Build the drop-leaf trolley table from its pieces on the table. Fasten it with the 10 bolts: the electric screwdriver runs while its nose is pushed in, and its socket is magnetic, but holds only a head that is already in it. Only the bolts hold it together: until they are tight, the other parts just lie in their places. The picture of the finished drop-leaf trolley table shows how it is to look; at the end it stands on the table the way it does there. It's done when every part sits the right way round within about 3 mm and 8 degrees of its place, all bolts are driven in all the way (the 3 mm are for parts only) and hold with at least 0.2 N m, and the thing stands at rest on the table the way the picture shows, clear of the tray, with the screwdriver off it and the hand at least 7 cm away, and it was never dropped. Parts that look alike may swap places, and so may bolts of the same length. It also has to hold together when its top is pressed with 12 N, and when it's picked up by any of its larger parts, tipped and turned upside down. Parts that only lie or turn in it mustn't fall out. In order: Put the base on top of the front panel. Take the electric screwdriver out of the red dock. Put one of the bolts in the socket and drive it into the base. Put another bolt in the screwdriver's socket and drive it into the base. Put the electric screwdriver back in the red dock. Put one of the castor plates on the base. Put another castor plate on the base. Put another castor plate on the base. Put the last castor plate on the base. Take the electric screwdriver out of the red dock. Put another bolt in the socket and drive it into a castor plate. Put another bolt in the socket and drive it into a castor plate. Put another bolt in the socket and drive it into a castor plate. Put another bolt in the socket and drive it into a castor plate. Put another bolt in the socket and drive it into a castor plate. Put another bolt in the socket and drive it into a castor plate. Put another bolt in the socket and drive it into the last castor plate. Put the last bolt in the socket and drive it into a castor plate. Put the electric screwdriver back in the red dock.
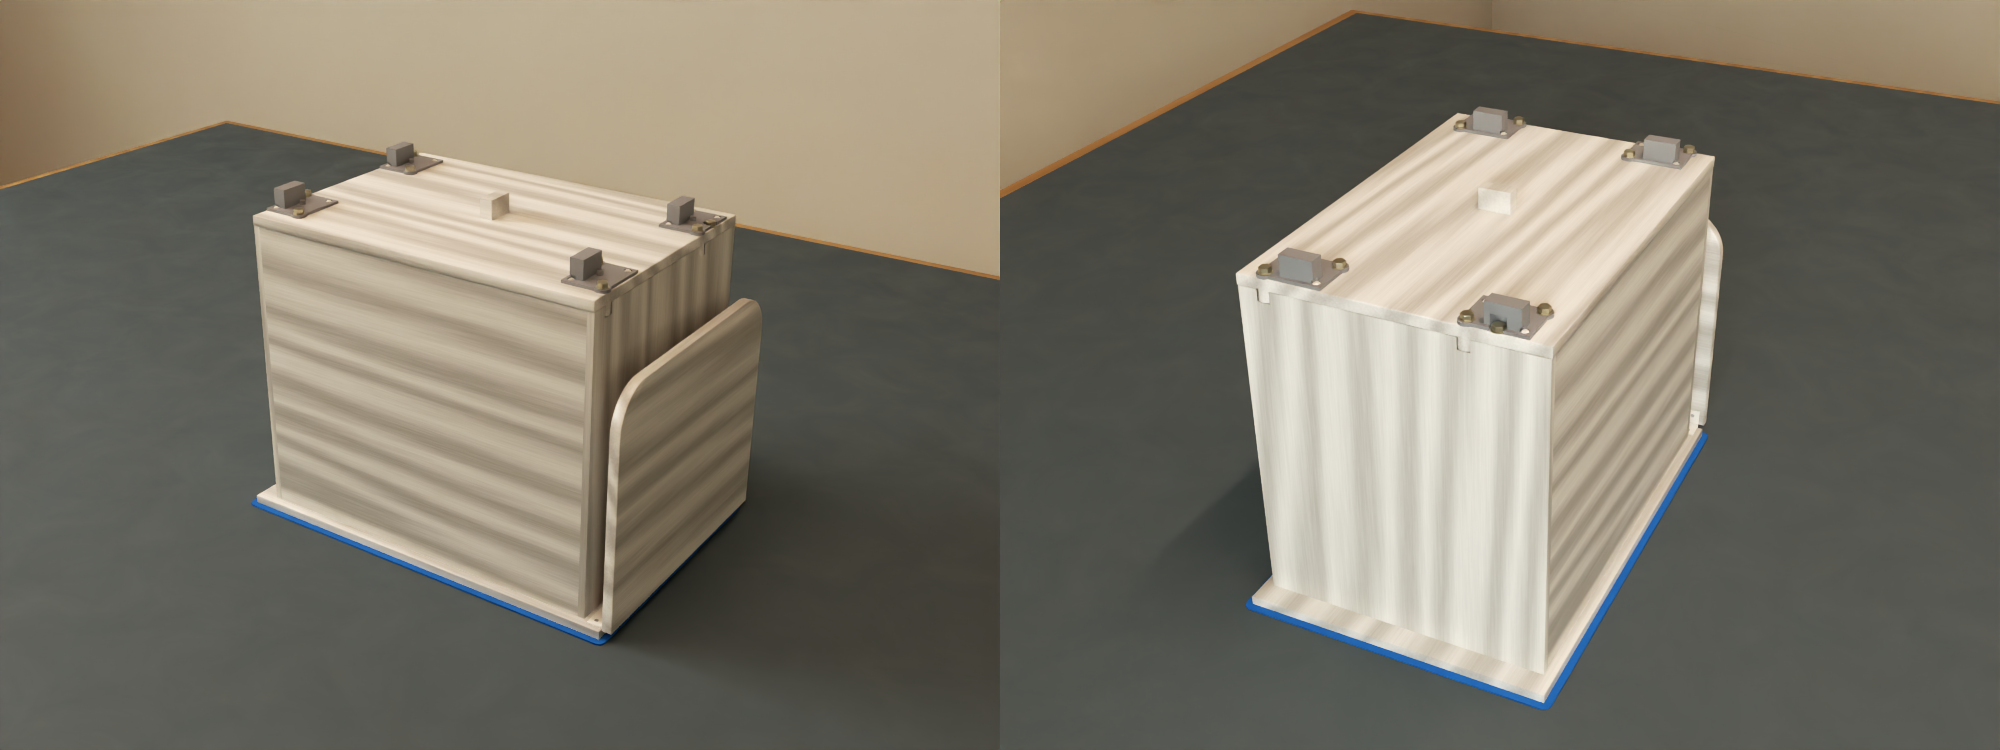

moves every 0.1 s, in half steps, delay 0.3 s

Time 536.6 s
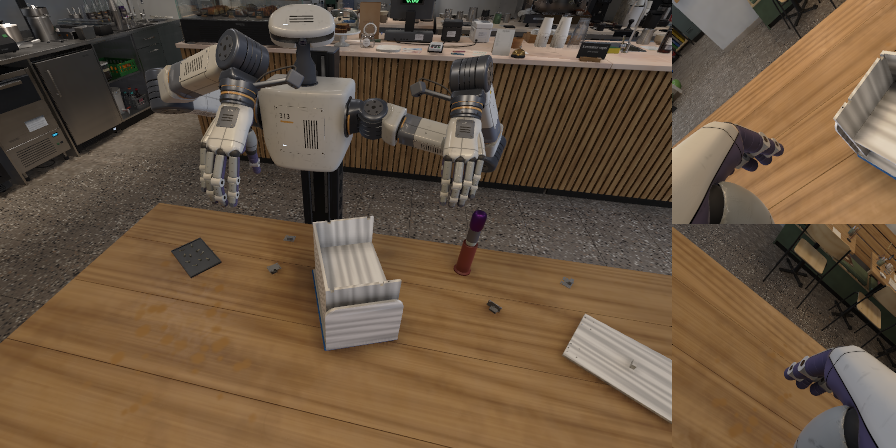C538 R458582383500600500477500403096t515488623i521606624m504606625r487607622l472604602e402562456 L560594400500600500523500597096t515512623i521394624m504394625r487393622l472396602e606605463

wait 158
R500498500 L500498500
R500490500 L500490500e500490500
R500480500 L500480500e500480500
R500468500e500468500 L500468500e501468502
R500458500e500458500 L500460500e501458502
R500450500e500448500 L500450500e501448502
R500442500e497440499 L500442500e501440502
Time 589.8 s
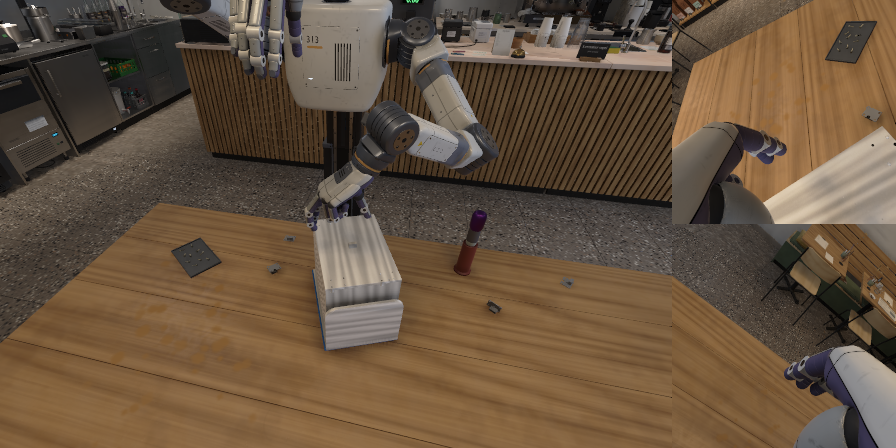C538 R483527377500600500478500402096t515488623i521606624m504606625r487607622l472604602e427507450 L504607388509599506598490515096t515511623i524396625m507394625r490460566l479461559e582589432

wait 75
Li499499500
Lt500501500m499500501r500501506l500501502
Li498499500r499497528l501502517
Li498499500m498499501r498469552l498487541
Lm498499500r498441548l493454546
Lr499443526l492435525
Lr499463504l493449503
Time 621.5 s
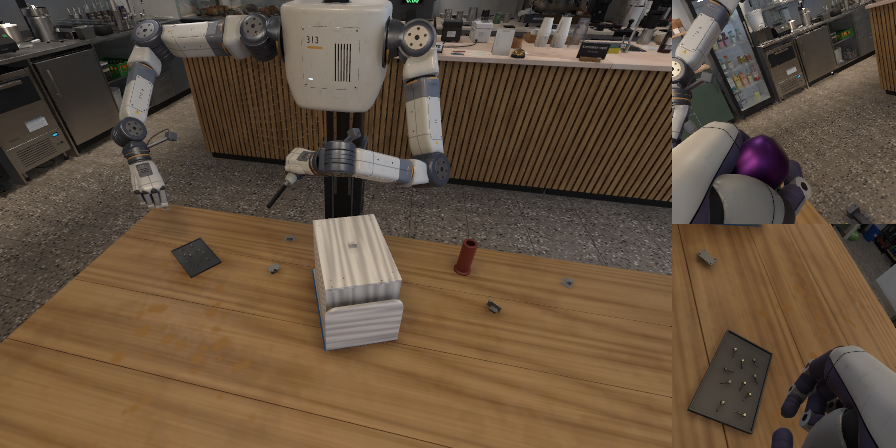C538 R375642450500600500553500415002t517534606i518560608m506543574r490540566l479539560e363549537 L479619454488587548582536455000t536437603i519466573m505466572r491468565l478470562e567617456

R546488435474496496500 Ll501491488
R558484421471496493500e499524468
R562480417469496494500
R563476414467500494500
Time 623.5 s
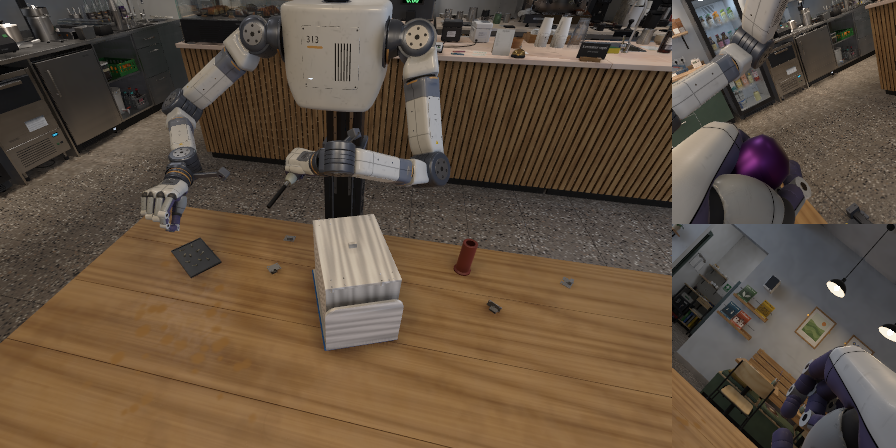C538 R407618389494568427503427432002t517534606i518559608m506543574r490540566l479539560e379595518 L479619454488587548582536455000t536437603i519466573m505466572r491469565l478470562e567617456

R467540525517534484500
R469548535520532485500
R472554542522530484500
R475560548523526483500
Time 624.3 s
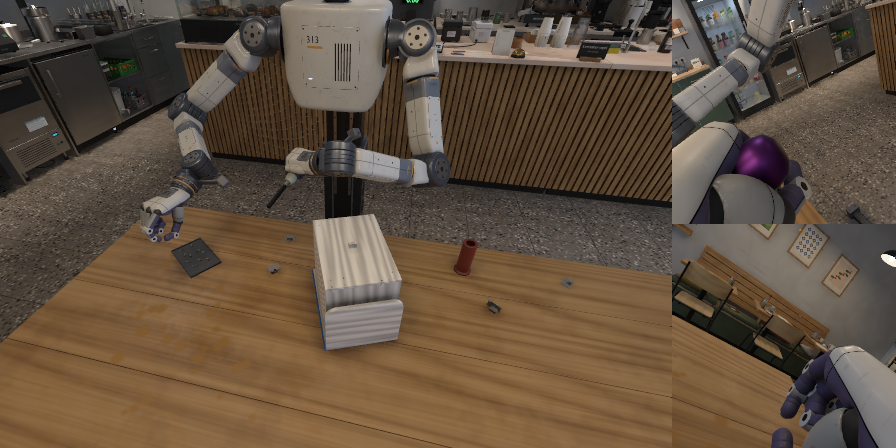C538 R395636402484586451458449425002t517534606i518559608m506543574r490540566l479539560e381598520 L479619454488587548582536455000t536437603i520466573m505466572r491469565l478470562e567616456

R503562579530514479500
R508562586530514479500
R510560580528512479500
R507558558523510483500e496494510
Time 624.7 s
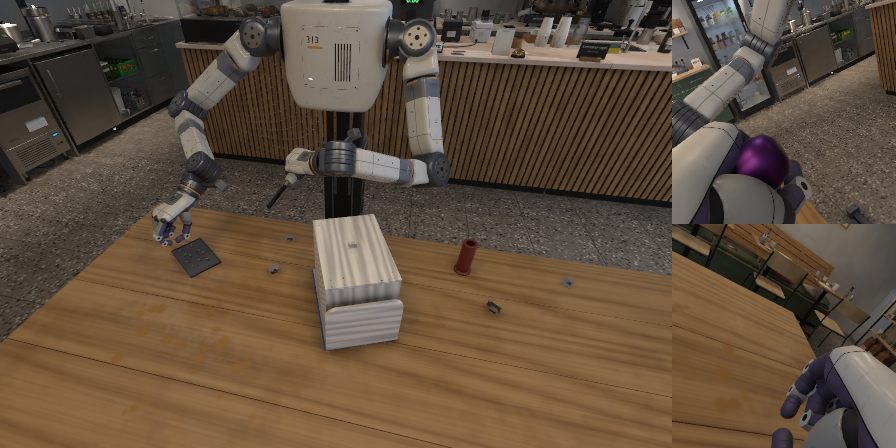C538 R394650416491595471442471424002t517534606i518559608m506543574r490540566l479539560e380596525 L479619454488587548582536455000t536437603i520466573m505466572r491469565l478470562e567617456

R505556533521508487500
R501550513512504493500
R501540502 Lr499490489
R500522500
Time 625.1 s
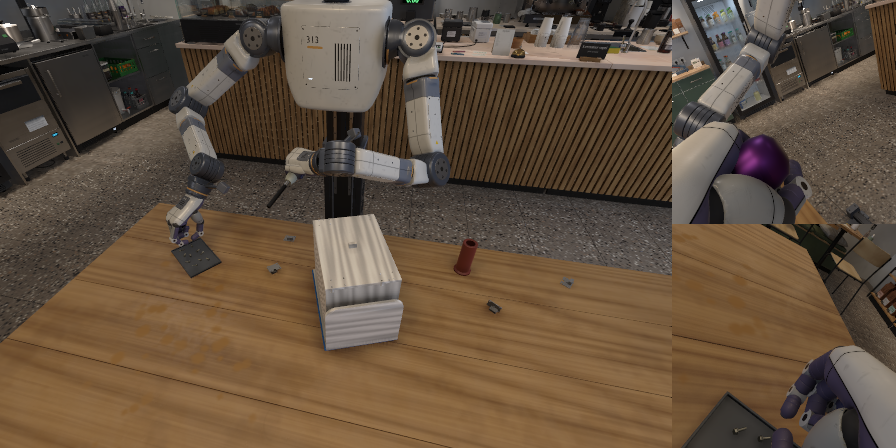C538 R396662429501599487434491425002t517534606i518559608m506543574r490540566l479539560e379595528 L479619454488587548582536455000t536437603i520466573m505466572r491469565l478470562e567617456

Li501489481
hold
R500500500
hold
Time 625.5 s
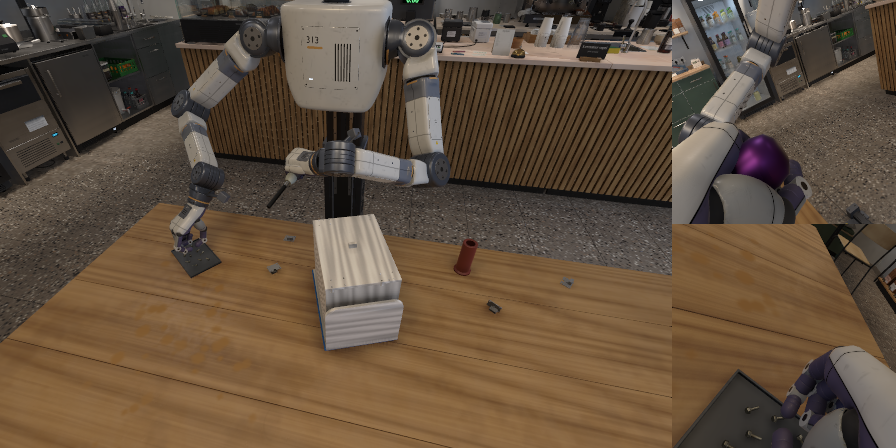C538 R396667430502599489434494425002t517534606i518559608m506543574r490540566l479539560e381597528 L479618454488587548582536455000t536437603i519466573m505466572r491468565l478470562e567617456

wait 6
R500502500500498500500 Li502490481
R502508499500494500500
R504516498500488500500
R505524496500482500500
R505526496499480498500
R504524498499482498500
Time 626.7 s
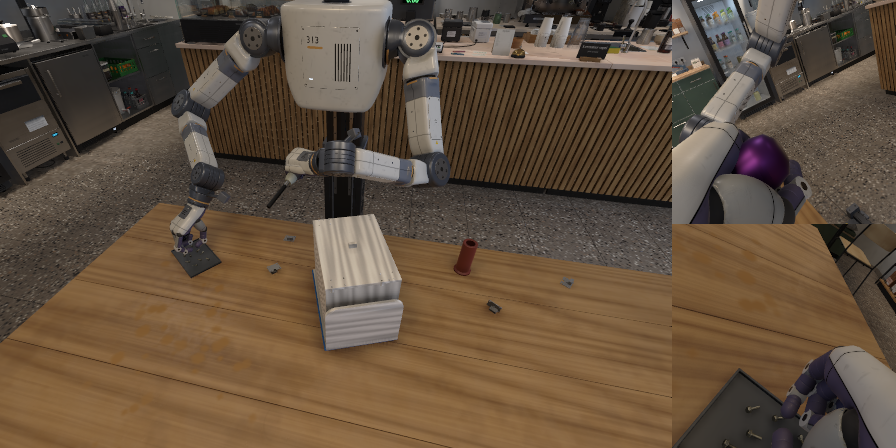C538 R397668430503599489436494424002t517534606i518559608m506543574r490540566l479539560e381597528 L479619454488587548582536455000t536437603i519466573m505466572r491468565l478470562e567617456

R500522500500486500500
R500522500500492500500
R500518500
R500510500
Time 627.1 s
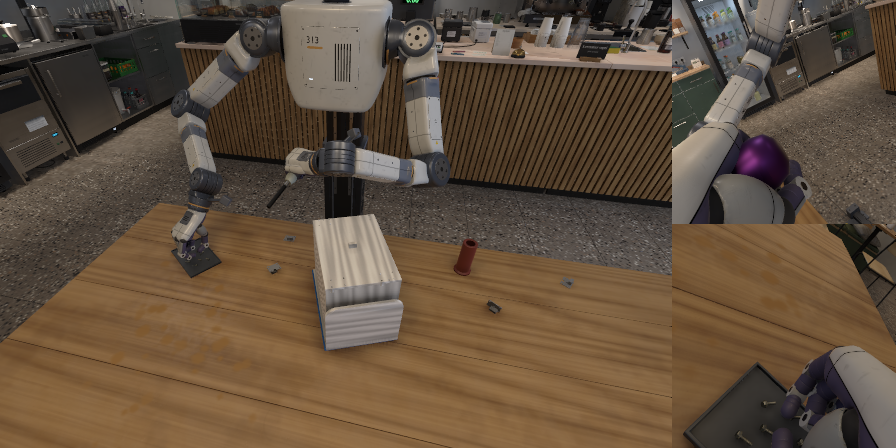C538 R398673429505599490446494416002t517534606i518559608m506543574r490540566l479539560e380597528 L479619454488587548582536455000t536437603i519466573m505466572r491468565l478470562e567617456

R500504500
hold
Lr499491488
hold
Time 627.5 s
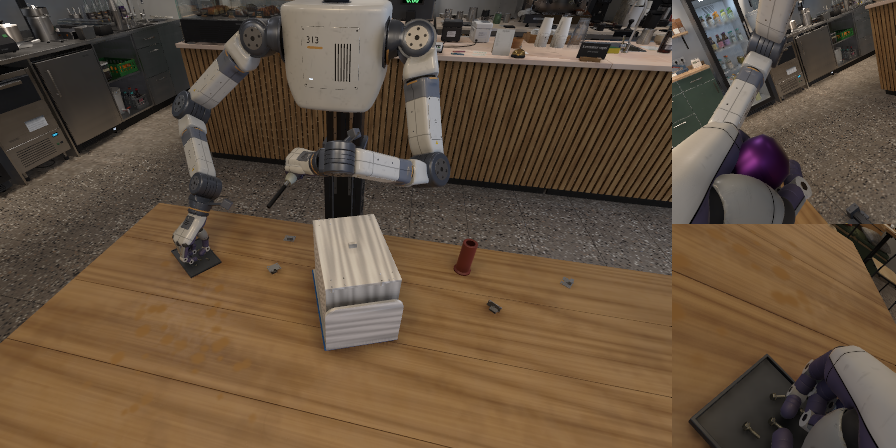C538 R397676429505599490448494415002t517534606i518559608m506543574r490540566l479539560e381598527 L479619454488587548582536455000t536437603i519466573m505466572r491468565l478470562e567617456

R500504500
R500508500
R500512500
R502510499
R500508500
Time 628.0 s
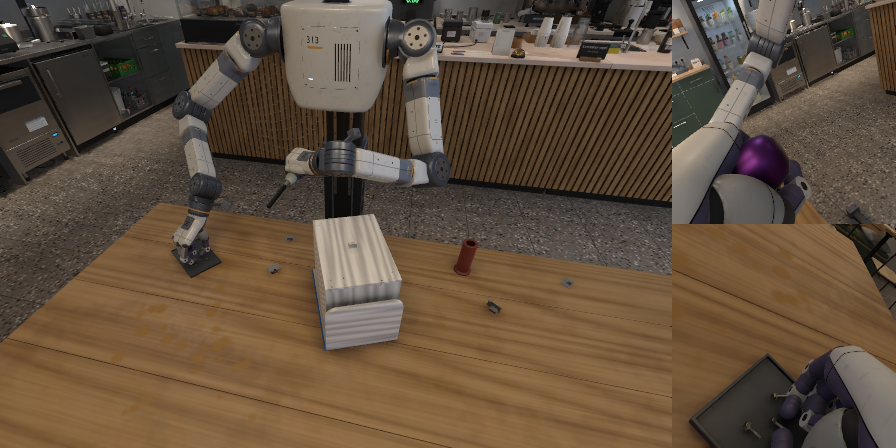C538 R397677429505599490448494415002t517534606i518559608m506543574r490540566l479539560e381599527 L479619454488587548582536455000t536437603i519466573m505466572r491469565l478470562e567617456

R500508500t501500501
R498506501t501500502
hold
Ri499501500 Lr499490489
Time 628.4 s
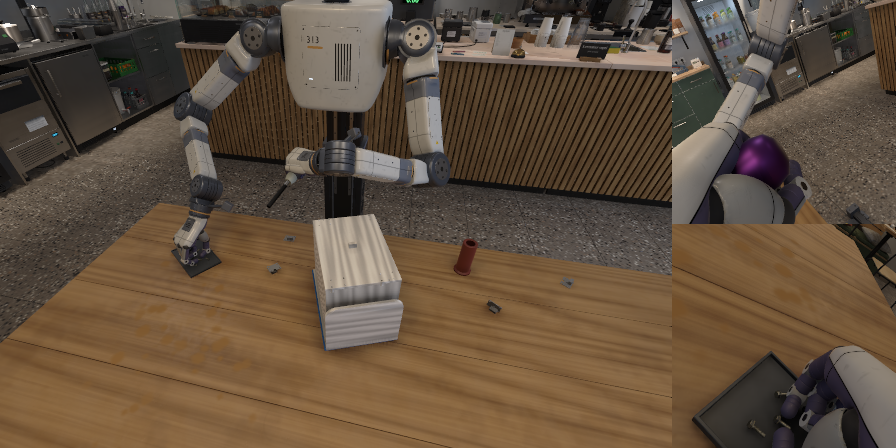C538 R398678429505599490448494415001t517535605i518559608m506543574r490540566l479539560e382599527 L479618454488587548582536455000t536437603i519466573m505466572r491469565l478470562e567617456

R498504501t501501502i500499500
Rt501501500i500498499l500500499
Rt501503499i501495498m500500498r500500498l500501498
Rt501504498i501495497m500500497r500500497l501500497
Rt501504498i501495498m500500497r500500497l501501497
Rt500503499m500500497r500500497
R500502500m500500497r500500497l501501498
R500504500t500502500i500498500m500500497r500500497l500500498
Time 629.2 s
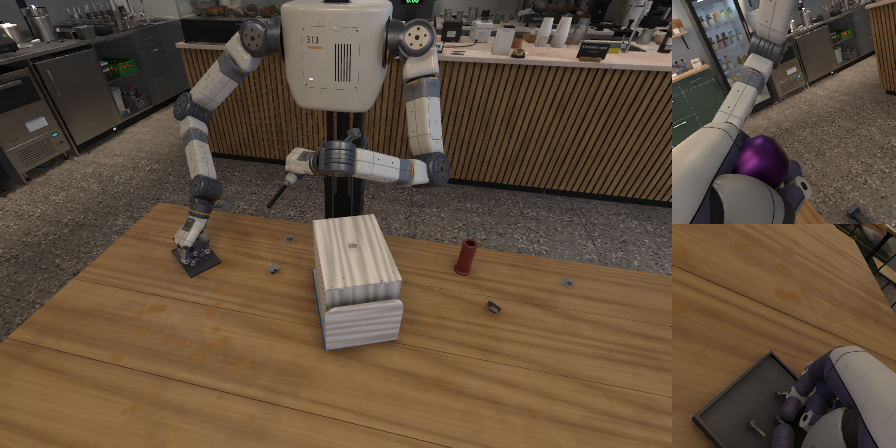C538 R398678429505599490448494415000t518539604i519555606m506543572r490540564l479539557e382599527 L479619454488587548582536455000t536437603i519466573m505466572r491469565l478470562e567617456

Ri500497500m500500497r500500497l500500498
Rt500503500i500497499m500500497l500500498
Rm500500497r500501497l500501498 Lt497489494
Ri501496498l500501498
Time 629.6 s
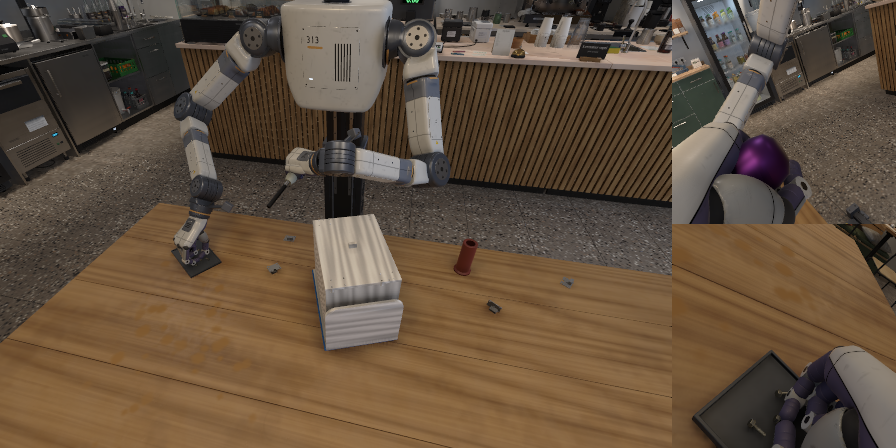C538 R398678429505599490448494415000t518540604i519554606m506543568r490540560l479540555e382599527 L479618454488587548582536455000t536437603i519466573m505466572r491469565l478470562e567617456

Rt501504499m500501498
Rr500501499l500501499
Rm500501498l500501499
Rm500501499r499501499 Lm501493481
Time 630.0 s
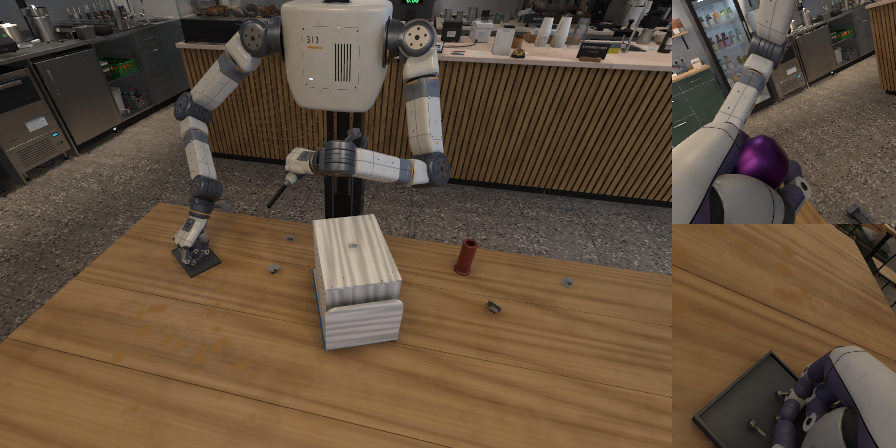C538 R398678429505599490448494415000t518540604i519553606m506543565r490541557l478541552e382599527 L479618454488587548582536455000t536438604i519466573m505466572r491469565l478470562e567617456

Rr499501499 Lr500490489
Lt498488492
Rt501506498i501494497
R500500500t501508496i501491495 Li503490481
R500496500t501509496
R500492500t501508496m500500501 Lm502493482
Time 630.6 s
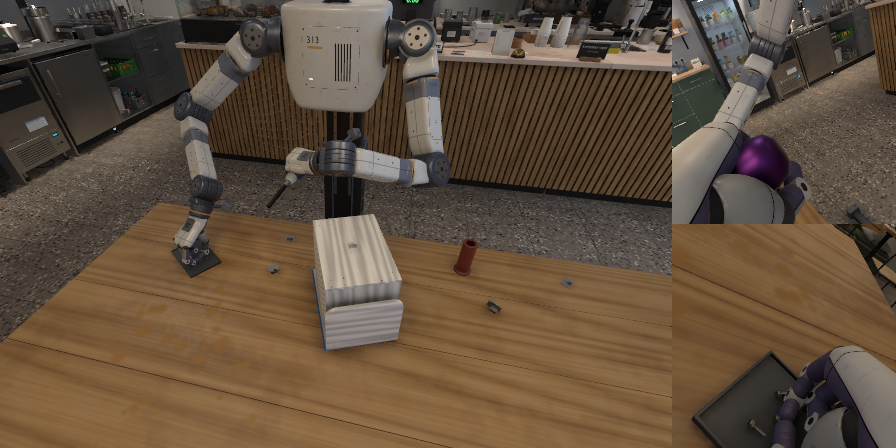C538 R398678429505599490448494415000t518540604i520553606m506545563r490542556l478542551e382599527 L479618454488587548582536455000t536437604i519466573m505466572r491469565l478470562e567617456

R500486500t501509495
R500484500t502508496i496494496
R500484500t503504498i496496498m500499501r500500501l501499501
Rt503502500i496498499m500499502r500500503l501499502 Li502490481
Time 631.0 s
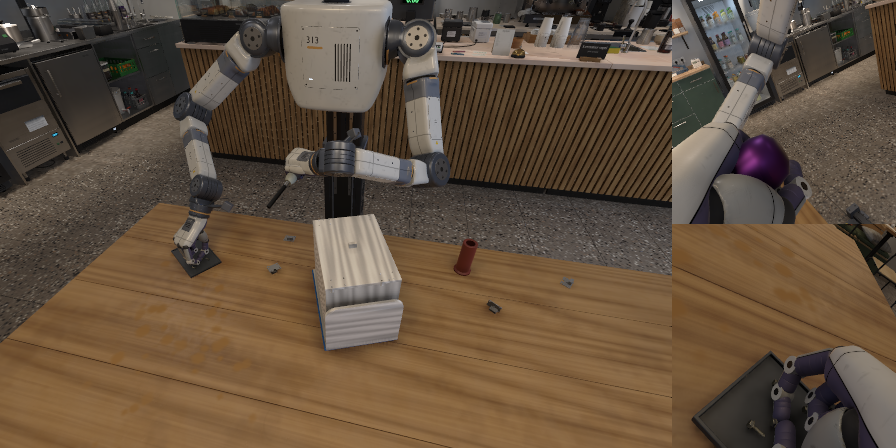C538 R398677429505599490448494415000t517541605i525551606m506545563r490542556l478542551e381599527 L479619454488587548582536455000t536437603i520466573m505466572r491469565l478470562e567617456

Rm500499504r500499504l501499503
Rt504503499l500499503
Ri501497498m500500503r500499502 Lr499491489
Rt501503498 Lt498489493
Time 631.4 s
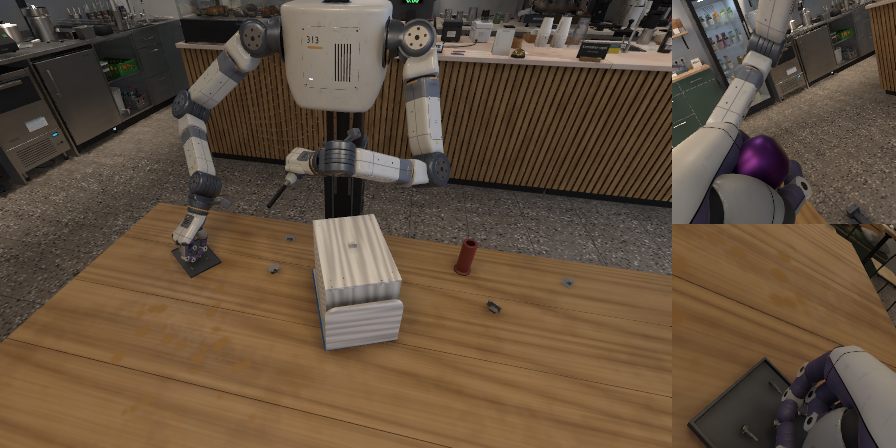C538 R398675429505599490448494415000t517540606i519553607m506544565r490542558l479541552e381598528 L479618454488587548582536455000t536437603i520466573m505466572r491469565l478470562e567617456

Rt500504498
R500490500t500505497i501495497
R500476500t500506497m500500499 Lm503492482
R500464500500494500500i500494497r500501499
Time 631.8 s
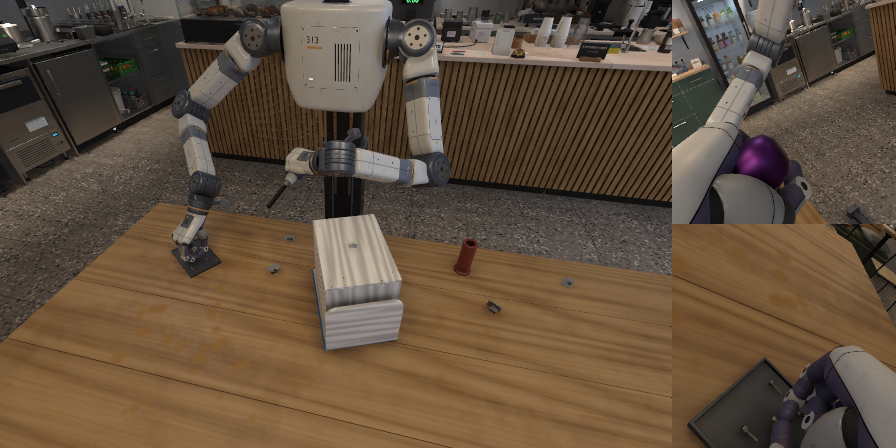C538 R398675429505599490448494415000t519540606i519553607m506544568r490541561l478540555e381598528 L479619454488587548582536455000t536437603i520466573m505466572r491469565l478470562e567617456

R502460499501488497500t500507496i500493496l501500499
R507460497502480495500i501493496m500500499
R512462493504474494500t501508495i502493495m500500499r500500499
R519466490504472494500t501509495i502492495m500500498r500500498l500501499 Li501489481
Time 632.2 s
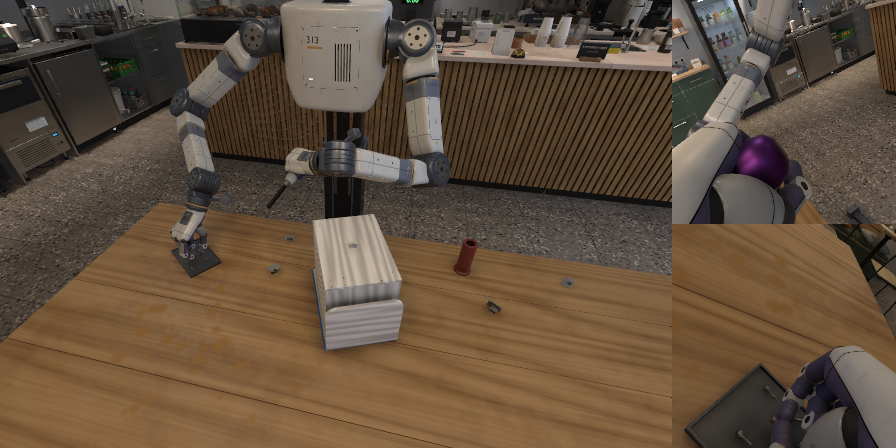C538 R398670429505599490450494414000t519540606i519553608m506544568r490541560l478540555e378594528 L479619454488587548582536455000t536437603i520466573m506466572r491469565l478470562e567617456

R527466486503470492500 Ll501490488
R534466483503468492500t501510494i500491494r500501498l500501499
R537468480503468492500t501511493i498490493m500501499l500500499
R541470478503470492500m500501498l500500499 Lm502493482l500491488
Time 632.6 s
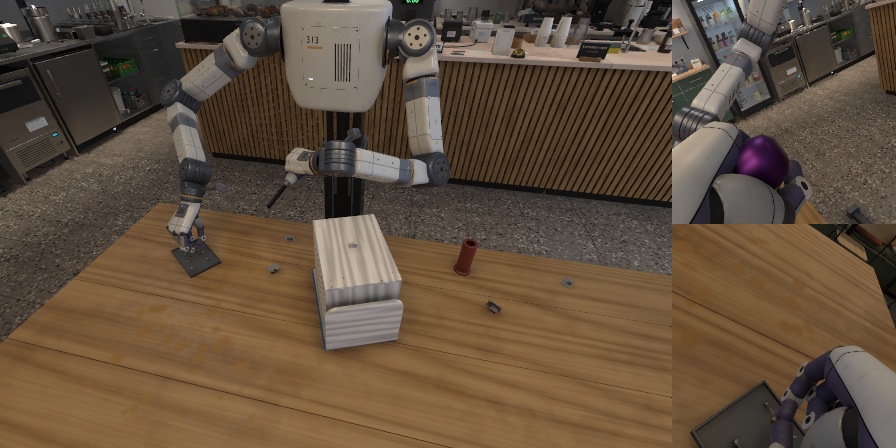C538 R401663427510599494465498406000t519540606i522552607m506544566r490542559l479541553e373587526 L479619454488587548582536455000t536437603i519466573m506466572r491469565l478470562e567617456

R544470477503470492500t502512493r500500499l500500499 Lt497489493
R548472475503470492500t502512492
R550472474503468492500i502489492m500500499r500501499l500501499
R548472475503470492500r500501499
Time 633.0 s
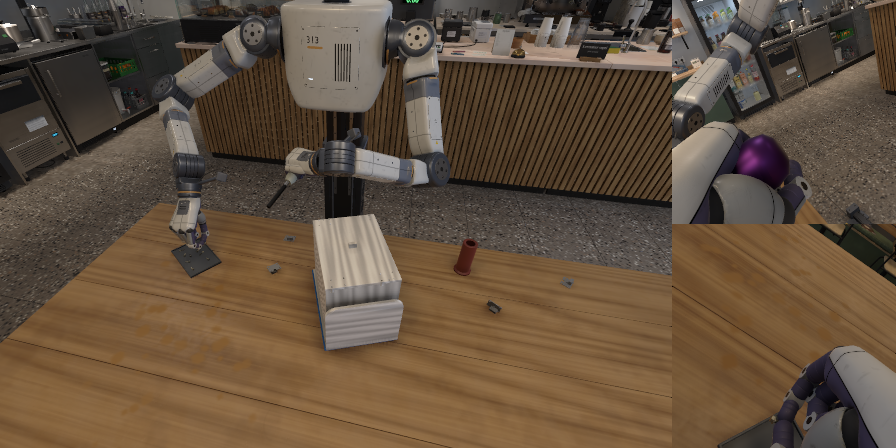C538 R409656424516599499486501401000t519540606i520553608m506545564r490542558l478541552e372584520 L479619454488587548582536455000t536437603i519466573m506466572r491469565l479469562e567617456

R546470476503470492500
R544472477503470492500 Li502490481
R543470477503470492500 Ll500491488
R543468477503468492500i502489493e507494456
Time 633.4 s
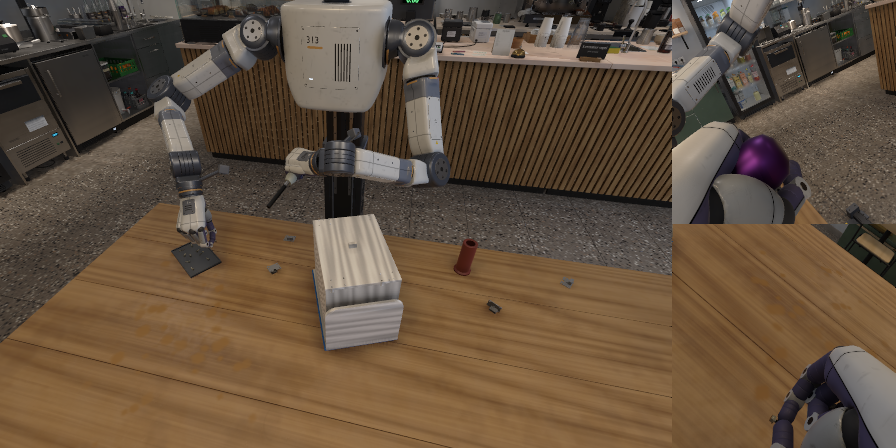C538 R419651419521598505508503400000t519540606i519553608m507545563r490543556l478542551e372583513 L479619454488587548582536455000t536437603i519466573m506466572r491469565l479469562e567617456

R541466478503468492500
R541466478503470492500
R543466477503470492500
R544464475503470492500
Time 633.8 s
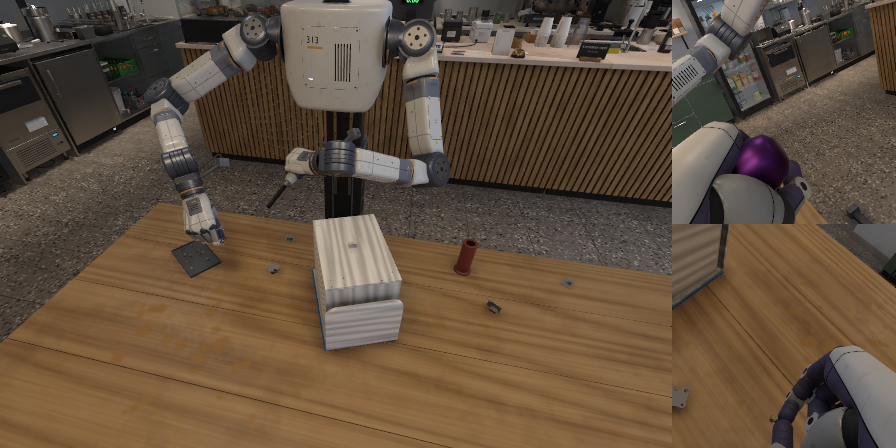C538 R428644414524596512529505405000t519540606i519553608m507545563r490543556l478542551e374583504 L479618454488587548582536455000t536437603i519466573m506466572r491469565l478470562e567616456

R545462474503468492500
R545464474504470494500
R544464475504470494500 Lt498489493
R544466477503470492500
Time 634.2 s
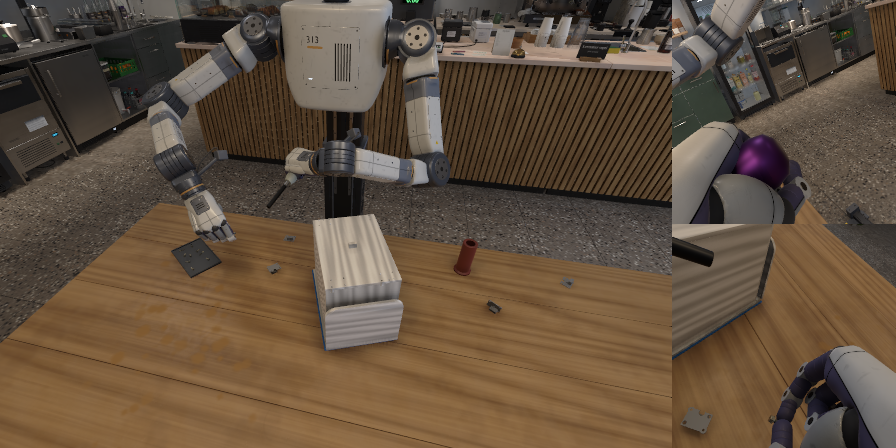C538 R436638410526595520549505413000t519540606i520553608m507545563r490543556l478542551e378584494 L479619454488587548582536455000t536437603i519466573m506466572r491469565l478470562e567617456

R543468477503470492500
R539468479503470492500
R538468482503470492500 Li503490481
R532472484504470494500
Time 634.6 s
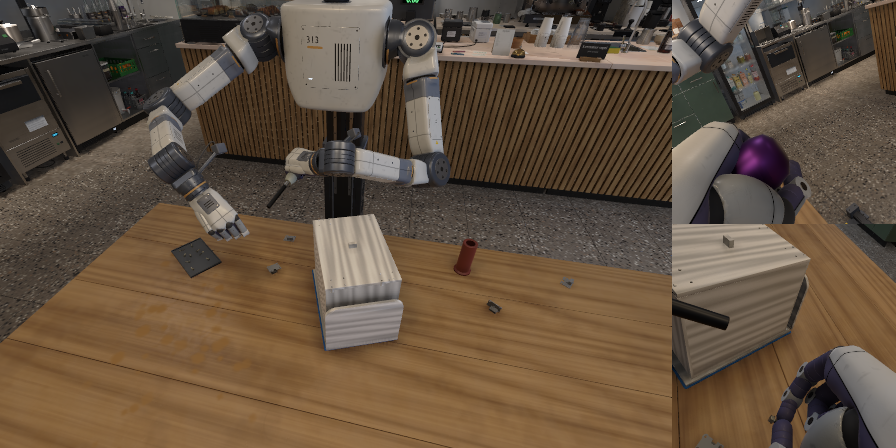C538 R445630406525593527567504426000t519540606i520553608m507545563r490543556l478542551e384584483 L479619454488587548582536455000t536437603i519466573m506466572r491469565l478470562e567617456

R529476486502472495500 Lm501492482
R522480491502474495500
R517484495502480495500
R514488503501486497500
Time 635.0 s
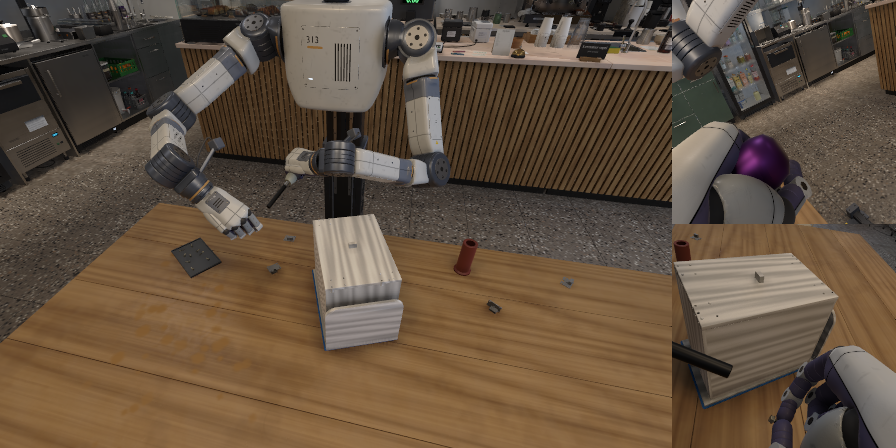C538 R452624402523591535581502441000t519540606i520553608m507545563r490543556l478542551e391583472 L479619454488587548582536455000t536437603i520466573m506466572r491469565l478470562e567617456

R514490512501492497500
R512492519 Li502490481l499491488
R512494523
R508496518e489496509
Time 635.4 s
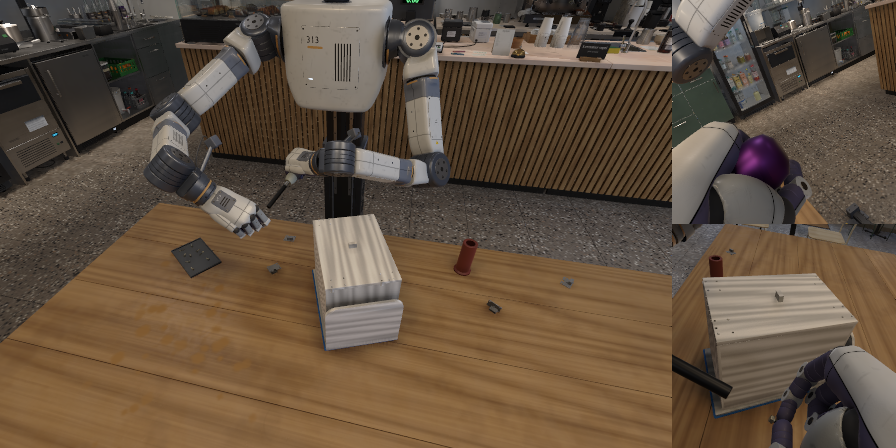C538 R456621402521590538588500452000t519540606i520553608m507545563r490543556l478542551e395582469 L479619454488587548582536455000t536437603i520466573m505466572r491469565l478470562e567617456

hold
Lm502493482l500491488
hold
hold
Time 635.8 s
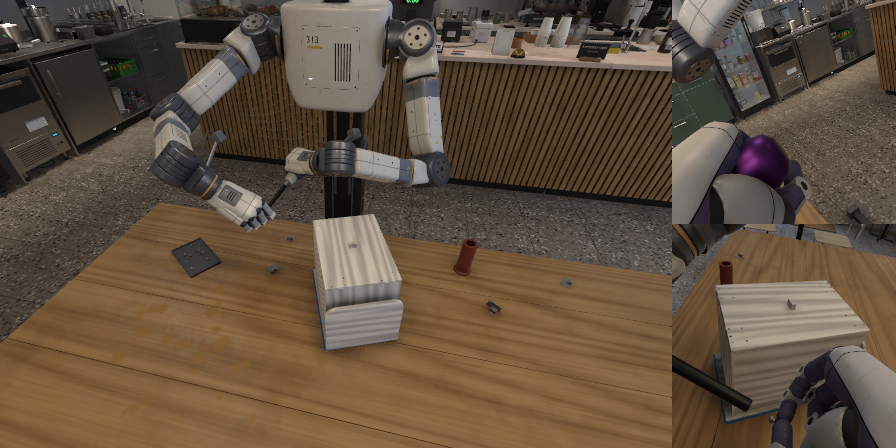C538 R458620406521590539588500453000t519540606i520553608m507545563r490543556l478542551e393582470 L479618454488587548582536455000t536437603i520466573m505466572r491469565l478470562e567616456

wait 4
L499500498
L493502490l501491488
L487504484i501489481
L490502487
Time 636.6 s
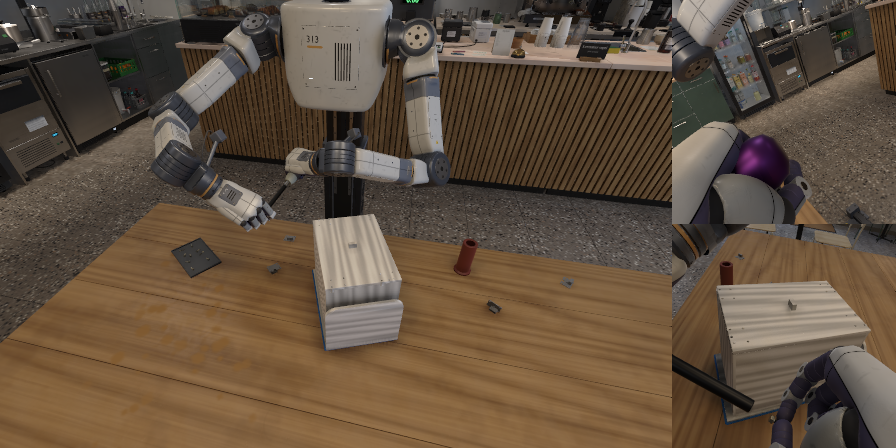C538 R458620405521590539588500453000t519540606i520553608m507545563r490543556l478542551e393582470 L479619454488587548582536455000t536437603i520466573m505466572r491469565l478470562e567616456

R500498500t501512492 L495500493m503492482
hold
Ll500491488
hold
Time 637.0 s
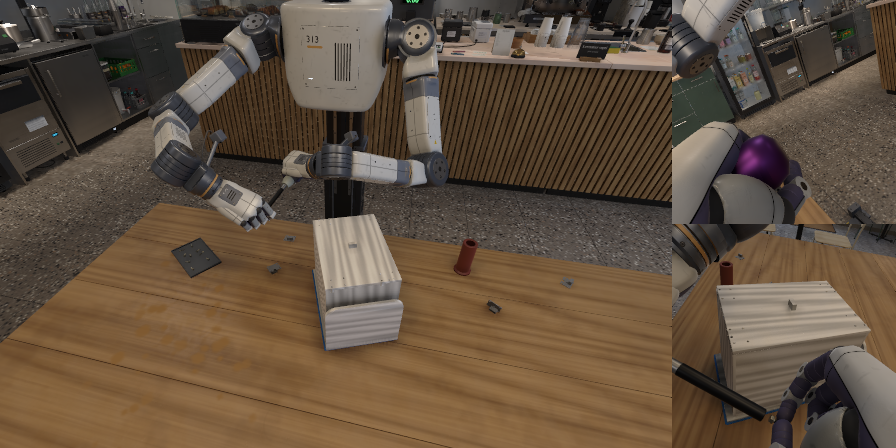C538 R458620405521590539588500453000t519540606i520553608m507545563r490543556l478542551e393582470 L477619451488587548582536455000t536437603i519466573m505466572r491469565l479470562e565616454

hold
L500498500i502490481
hold
R500500500
hold
R499498503
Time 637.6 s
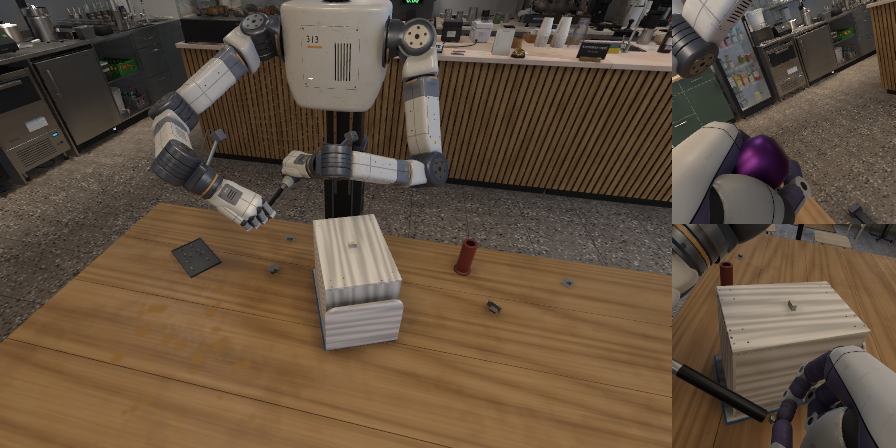C538 R458620405521590539588500453000t519540606i520553608m507545563r490543556l478542551e393582470 L477619451488587548582536455000t536437603i519466573m506466572r491469565l478470562e565616454

R500498504 Lt498489493m502492482
R502498506
R502498506
R502496504
R501496502
R500494500
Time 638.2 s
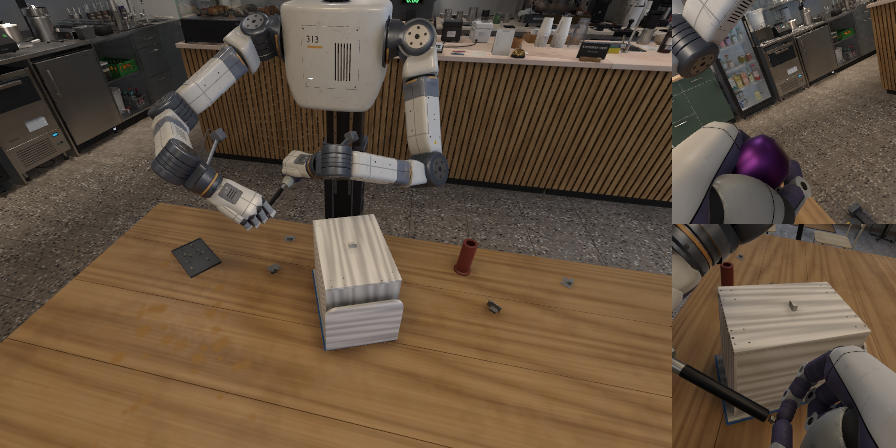C538 R458620406521590539588499453000t519540606i520553608m507545563r490543556l478542551e392582471 L477619451488587548582536455000t536437603i519466573m506466572r491469565l478470562e565616454

hold
R501498502
R503506503
R507508501
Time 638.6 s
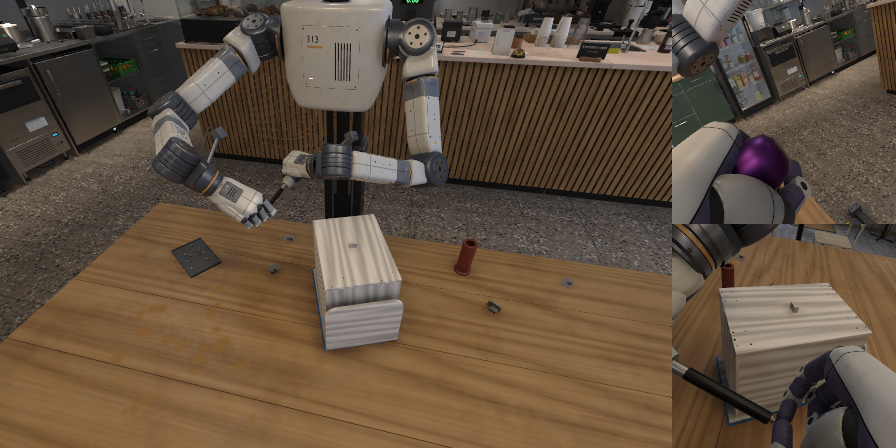C538 R458619406521590539588500453000t519540606i520553608m507545563r490543556l478542551e392581471 L477619451488587548582536455000t536437603i519466573m506466572r491469565l478470562e565616454

R504506500
R501502502 Li502490481
R497500503
R495494504
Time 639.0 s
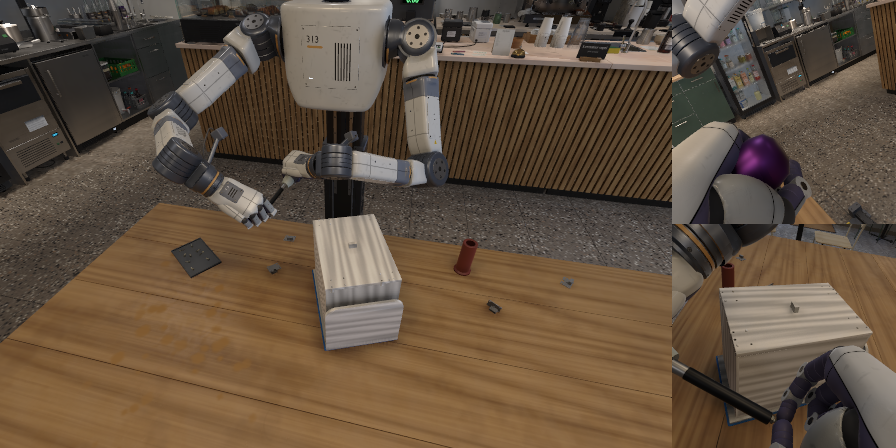C538 R459620407521590539588499452000t519540606i520553608m507545563r490543556l478542551e392582471 L477619451488587548582536456000t536437603i519466573m506466572r491469565l478470562e565616455

R498494501
R504496498
R504502498
R501504502
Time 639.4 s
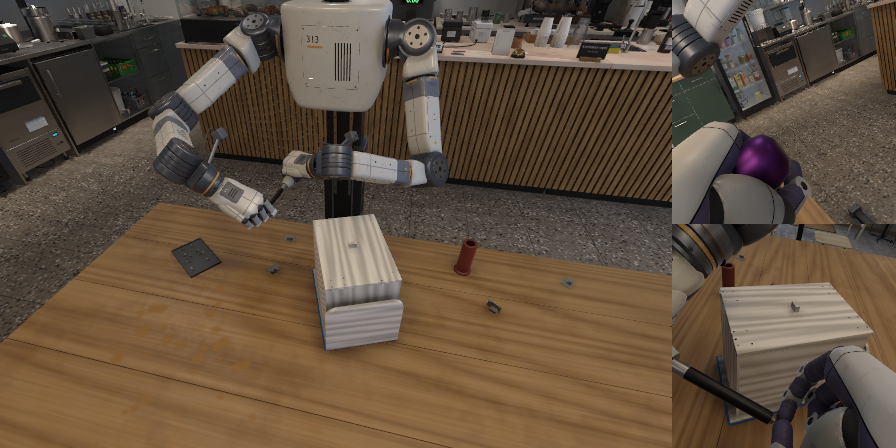C538 R458619407521590539588500452000t519540606i520553608m507545563r490543556l478542551e392582471 L477619452488587548582536455000t536437603i519466573m506466572r491469565l478470562e565616454

R501502508
R505498511
R508496514
R509496516i501489492
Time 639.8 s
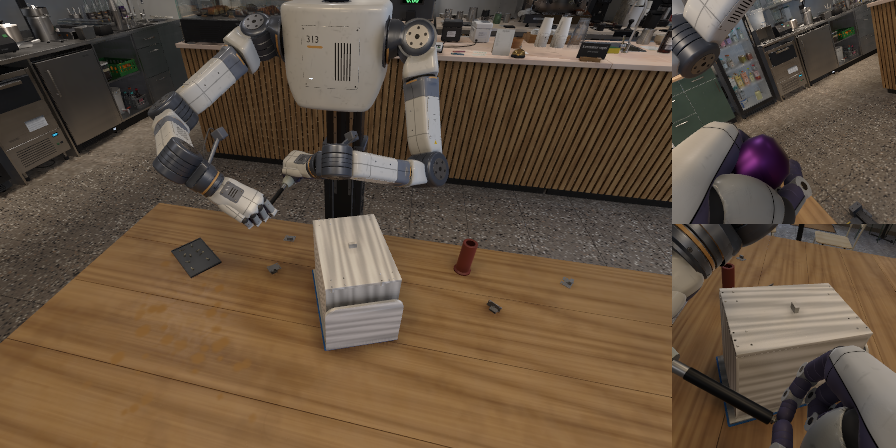C538 R458620407521590539588499453000t519540606i520553608m507545563r490543556l478542551e392582472 L477619451488587548582536455000t536437603i519466573m506466572r491469565l478470562e565616455

R507498512
Lm501492482
R505502507
hold
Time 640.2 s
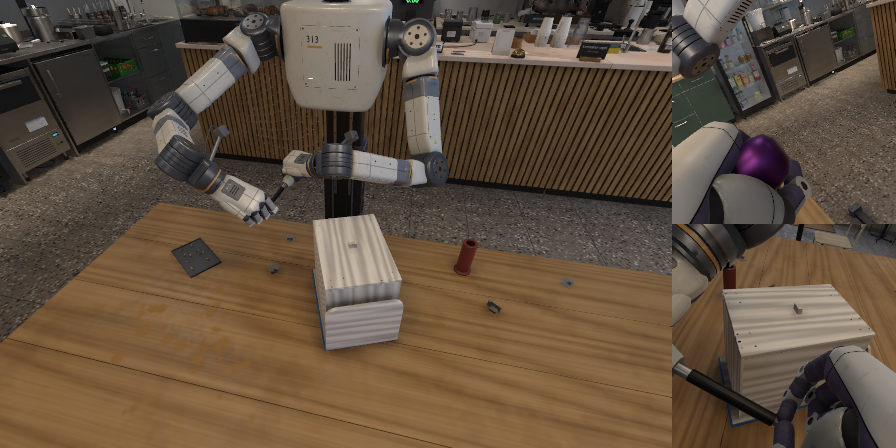C538 R459619409521590538588499452000t518540606i520553608m507545563r490543556l478542551e391582473 L477619452488587548582536455000t536437603i520466573m506466572r491469565l478470562e565616455

R501502502
R498504496
R498504494i502489493
R498504494
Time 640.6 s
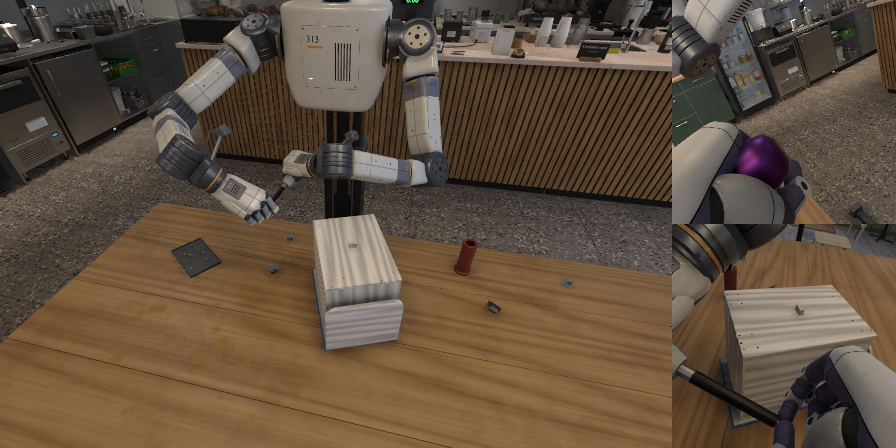C538 R459619409522590538588499452000t518541606i520553607m507545563r490543556l478542551e391582473 L477619452488587548582536456000t536437603i520466573m505466572r491469565l478470562e565616455

R496502495
hold
hold
Lm502492482
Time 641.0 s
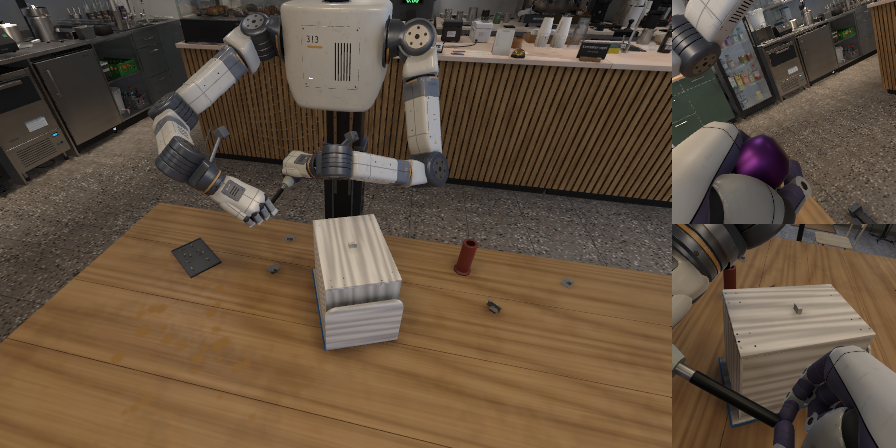C538 R459619408521590539588499453000t518540606i519553607m507545563r490543556l478542551e392582472 L477619451488587548582536456000t536437603i520466573m505466572r491469565l478470562e565616454

hold
Rt502510494i502491494 Ll499491488
Rt501508495i501493495r500500499
Rt501506496i501494496
R500500500t501505497i501495497
Ri501496498 Ll500491488
R499500498t501504498
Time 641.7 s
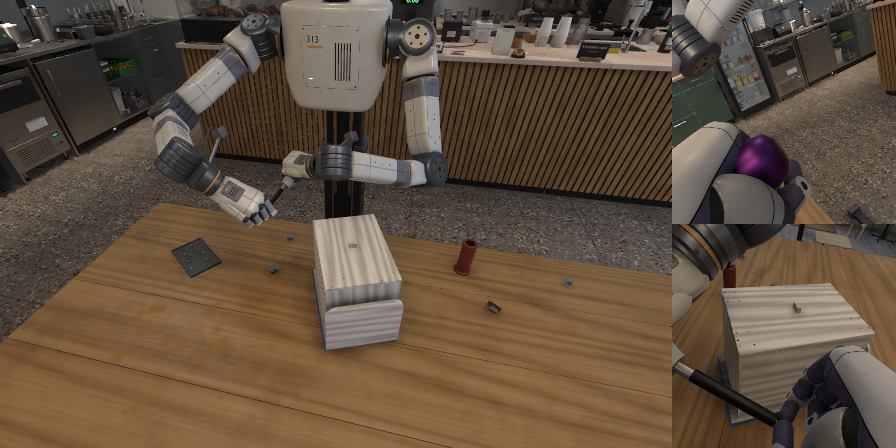C538 R459619407521590539588499453000t519540606i519553607m507545563r490543556l478542551e392582472 L477619451488587549582536455000t536437603i520466573m505466572r491469565l478470562e565616454

Rt500504498i501497498
R498500496r500500501
R498502494t499503498m500500501l501499501
R497502493
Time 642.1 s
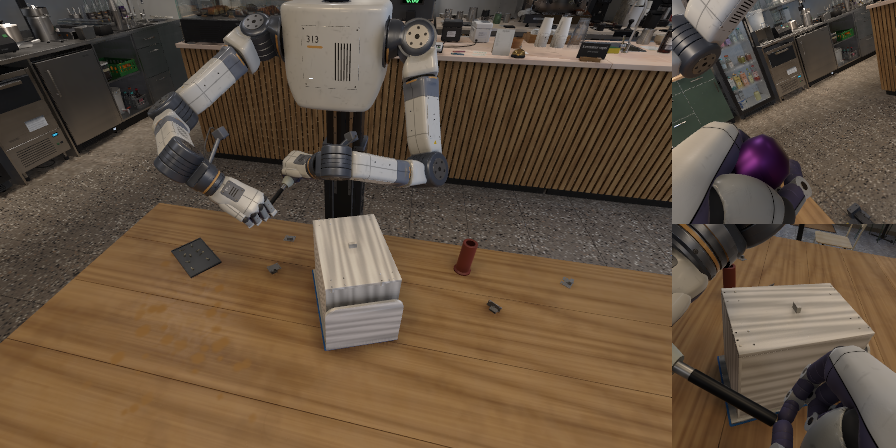C538 R458619407521590539588500453000t519540606i519553608m507545563r490543556l478542551e392582472 L477619451488587549582536455000t536437603i520466573m505466572r491469565l478470562e565616454

R497502493m500500502r500499501
R498502494l500500501 Lm503492482
R496502495 Ll501491488
Ri500498499r500500501
